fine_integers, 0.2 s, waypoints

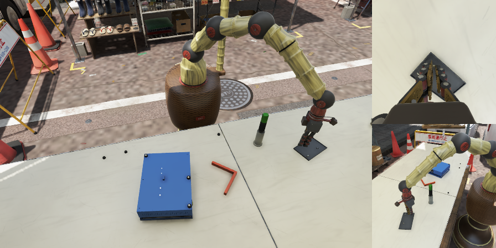R 596 444 53, 1 0 -100, -90 44 0, 6. Base. Camera 1221 -276 961, -70 13 -70, 22 98 -4
59562,44424,5264,-16639,26557,9,598,0,0,0

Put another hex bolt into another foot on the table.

59766,40436,6679,-20286,23905,28,549,1,-1,1
